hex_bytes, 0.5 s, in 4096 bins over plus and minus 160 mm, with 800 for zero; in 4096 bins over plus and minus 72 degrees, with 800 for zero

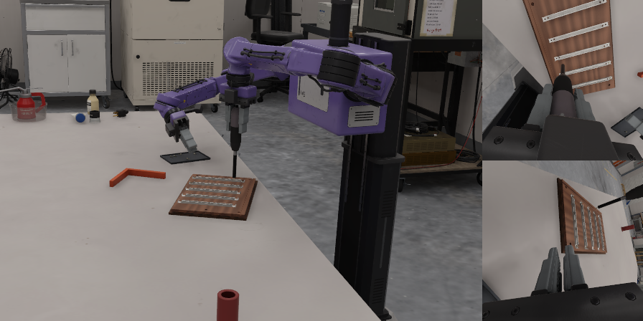R -139 591 2061, 47 51 -72, 3 -83 -56, 10. L 4 458 1813, -1 100 0, -84 -1 54, 32. Base. Camera 667, 1 29 96, 100 -4 0

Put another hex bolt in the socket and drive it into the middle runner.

8196A66A8A268982EEE3B83A7938CC800800800C46800800800
